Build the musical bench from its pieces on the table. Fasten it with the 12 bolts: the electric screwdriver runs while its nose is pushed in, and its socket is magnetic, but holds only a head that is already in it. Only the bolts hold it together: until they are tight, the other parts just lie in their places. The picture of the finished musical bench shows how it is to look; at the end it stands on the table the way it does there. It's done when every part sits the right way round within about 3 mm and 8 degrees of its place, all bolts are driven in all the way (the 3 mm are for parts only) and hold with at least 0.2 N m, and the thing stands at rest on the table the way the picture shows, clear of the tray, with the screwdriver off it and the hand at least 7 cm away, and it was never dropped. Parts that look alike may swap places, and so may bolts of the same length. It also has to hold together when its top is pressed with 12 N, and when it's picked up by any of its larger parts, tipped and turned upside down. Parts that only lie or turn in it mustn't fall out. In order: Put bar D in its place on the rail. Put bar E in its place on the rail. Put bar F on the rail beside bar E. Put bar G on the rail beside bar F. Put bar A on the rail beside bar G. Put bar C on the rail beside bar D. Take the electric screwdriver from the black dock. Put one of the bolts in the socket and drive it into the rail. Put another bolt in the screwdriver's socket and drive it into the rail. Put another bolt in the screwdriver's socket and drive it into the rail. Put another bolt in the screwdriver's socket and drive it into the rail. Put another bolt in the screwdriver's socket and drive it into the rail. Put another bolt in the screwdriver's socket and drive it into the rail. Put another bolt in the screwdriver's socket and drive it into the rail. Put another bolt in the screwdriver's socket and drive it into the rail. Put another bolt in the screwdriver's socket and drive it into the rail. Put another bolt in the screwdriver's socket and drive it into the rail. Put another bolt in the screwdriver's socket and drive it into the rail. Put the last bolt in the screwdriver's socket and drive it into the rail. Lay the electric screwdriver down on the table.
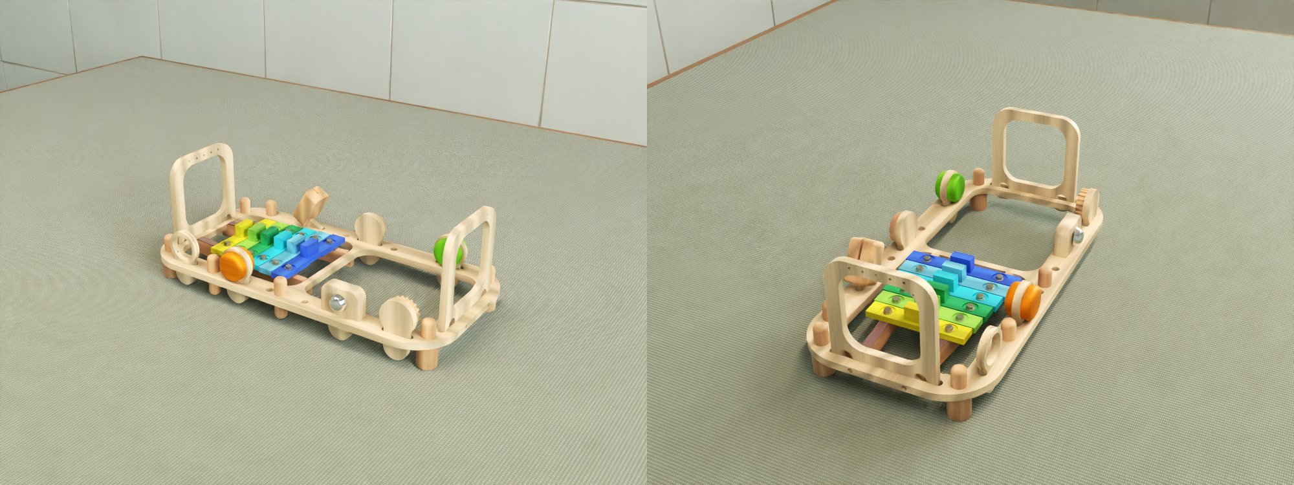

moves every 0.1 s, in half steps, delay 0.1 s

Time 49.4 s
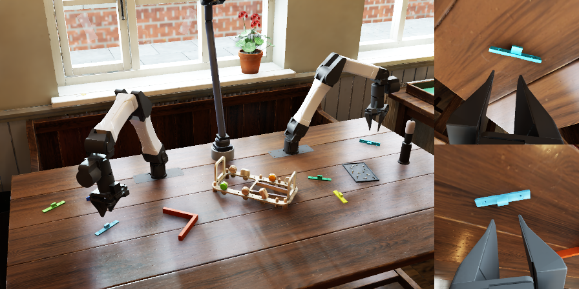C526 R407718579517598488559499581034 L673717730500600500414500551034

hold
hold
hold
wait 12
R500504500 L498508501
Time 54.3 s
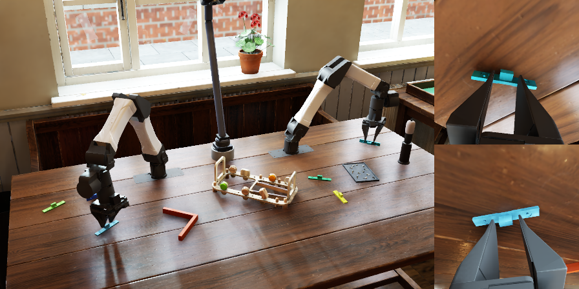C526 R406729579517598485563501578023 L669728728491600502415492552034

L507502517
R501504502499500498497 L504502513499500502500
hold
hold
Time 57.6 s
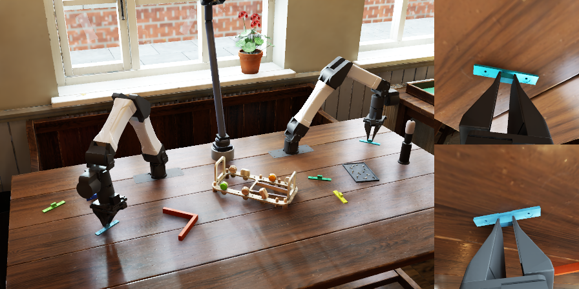C526 R406729579517597485563501578017 L671728730491600502415491552017

L508450475500520492500
L511430451501534487500
L512414430501548481500
L507402413500560477500
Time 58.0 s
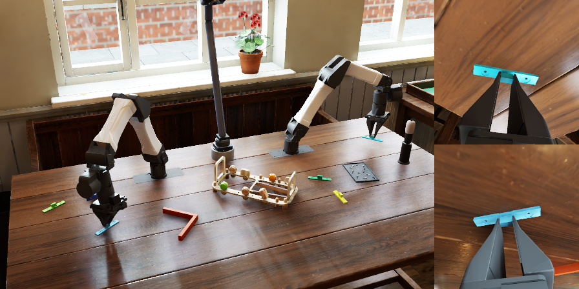C526 R406729579517597485563501578017 L672718723497600503425496566017

L498396403499566475500
L491396399501570475500
L484400399502572477500
L478408398502574477500
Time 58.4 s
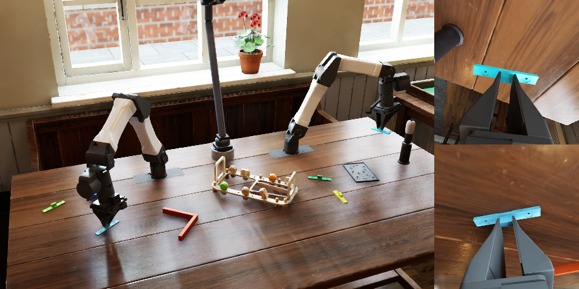C526 R406729579517597485563501578017 L672702706513599503458503591017

L472422398502574479500
L465442398504576484500
L461464399506578490500
L458484400507580494500
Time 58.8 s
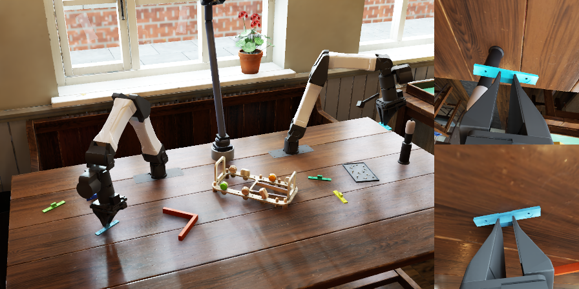C526 R406729579517597485563501578017 L668692691522598498496503600017

L454496403508580498500
L448502402508580500500
L443504406510578499500
L439504409510580499500
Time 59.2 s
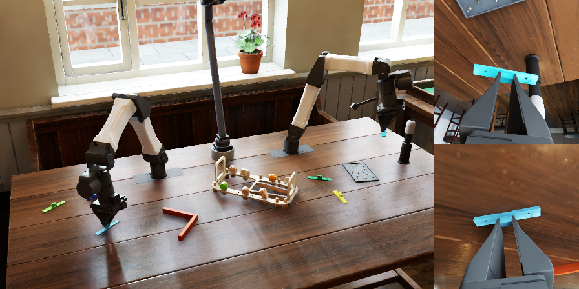C526 R406729579517597485563501578017 L660692672520598492548497588017

L437506416510578499500
L434506421510578499500
L429508424510578499500
L424510428512580497500
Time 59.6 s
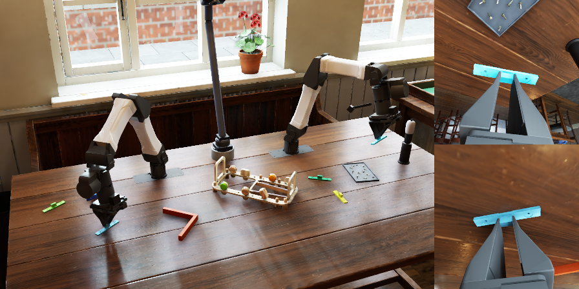C526 R406729579517597485563501578017 L650692657517598488583493556017

L419510431512580497500
L415504432509580495500
L411502435507580494500
L408500438507578494500
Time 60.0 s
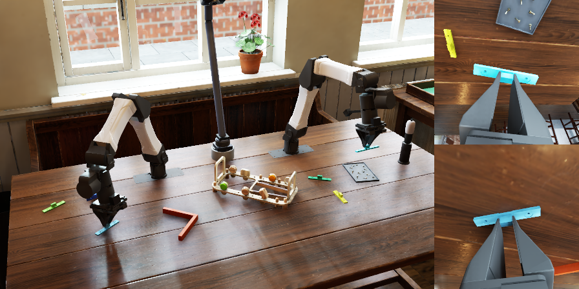C526 R406729579517597485563501578017 L637694646512598488598490516017

L407500441507578494500
L421498454505564496500
L451498474503540497500
hold
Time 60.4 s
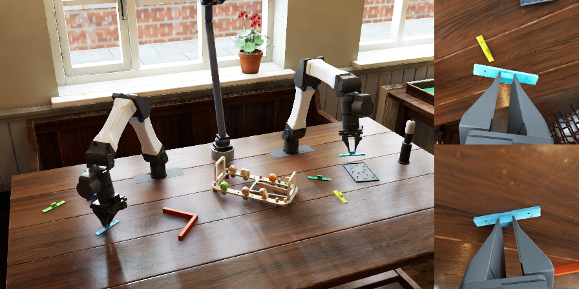C526 R406729579517597485563501578017 L623695636509599486595487472017

hold
hold
L498498501
L475498490503520497500
L444500476505544496500
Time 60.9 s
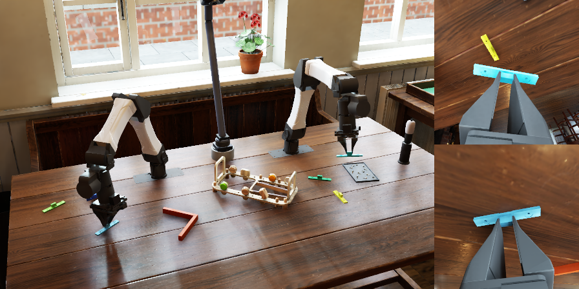C526 R406729579517597485563501578017 L621695635509599486594487467017

L414500466505566495500
L401502463505576495500
L395502465507580494500
L393502467506580492500
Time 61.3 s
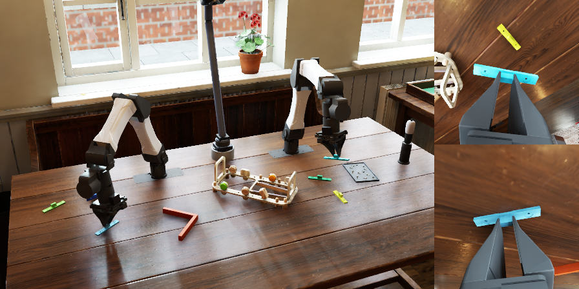C526 R406729579517597485563501578017 L605695629506599486571486431017

L388502471504578493500
L383504474504578493500
L381506483504578493500
L380510494507578494500
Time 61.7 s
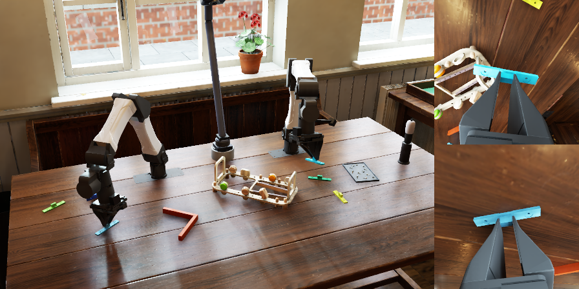C526 R406729579517597485563501578017 L585695624503599486531486406017

L380518502510576493500
L379526505514574492500
L380538510519572493500
L390550516523568492500
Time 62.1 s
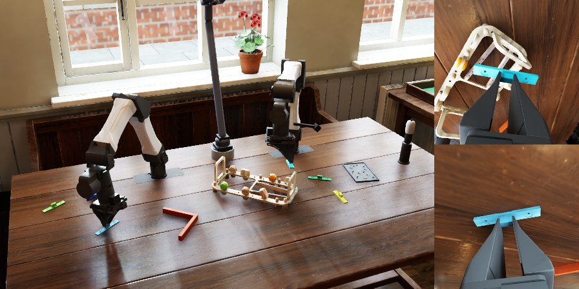C526 R406729579517597485563501578017 L565699624501600492486493401017

L410556519523558492500
L428556518521546494500
L449544512515530496500
L471532508512518497500
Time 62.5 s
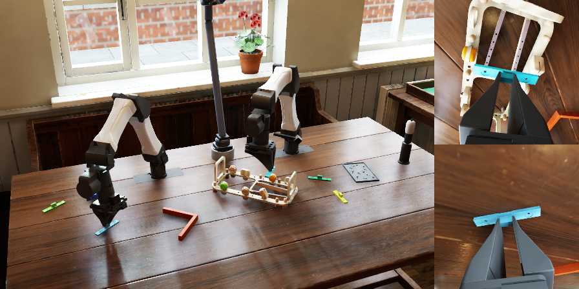C526 R406729579517597485563501578017 L553707627504600503460505409017

L485518504
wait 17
L498504501
L500506500502500499500
L500510500504500501500
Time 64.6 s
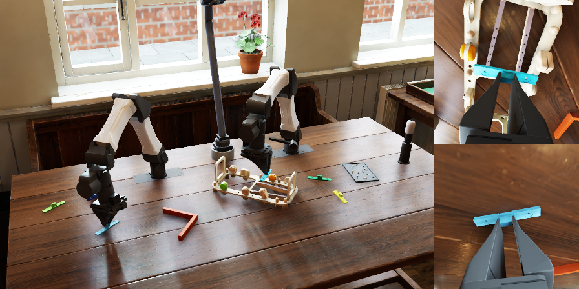C526 R406729579517597485563501578017 L551710627506600506456508411017

L500518500
L502526499504502501500
L504534499
L504540501
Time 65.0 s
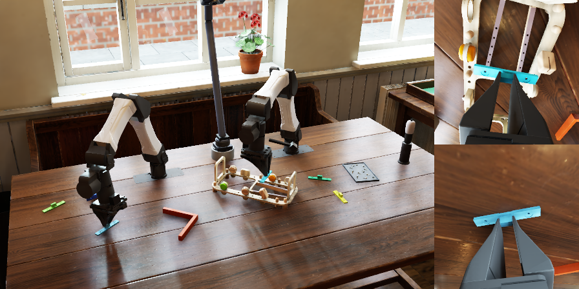C526 R406729579517597485563501578017 L551713627505600508455510411017

L502540501
L502538501
L504530499502500499500
L502520501
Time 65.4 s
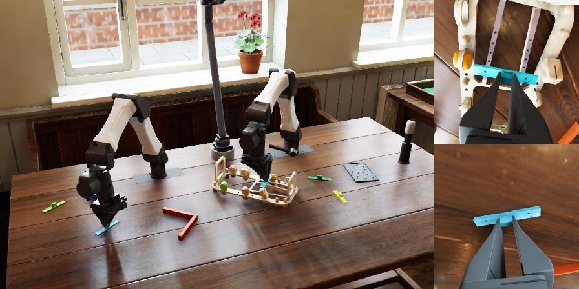C526 R406729579517597485563501578017 L551719628506600508455510411017

hold
L502508501
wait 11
L502508499
L502510499
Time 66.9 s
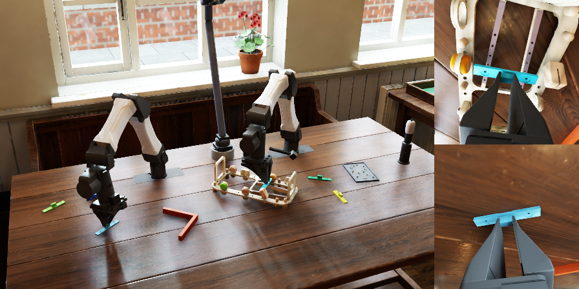C526 R406729579517597485563501578017 L551720627506599508455510411017

L501512502
L501516502502500499500
L504520499
L501518498
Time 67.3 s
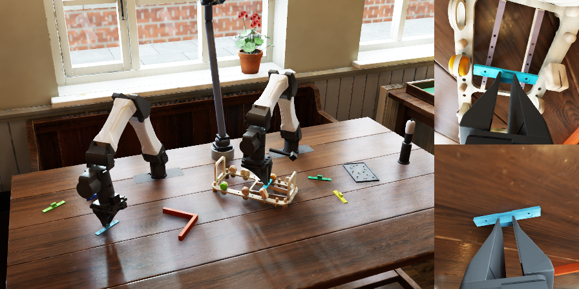C526 R406729579517597485563501578017 L551722628506599509455511411017

L499516498
hold
hold
L501506502
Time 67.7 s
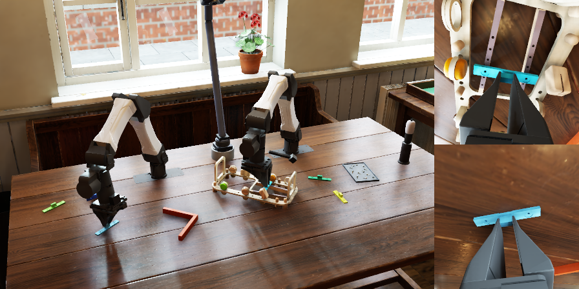C526 R406729579517597485563501578017 L551723627506599509455510411017

hold
hold
L502506499
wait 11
L500506500499500498500
hold
L502508499
hold
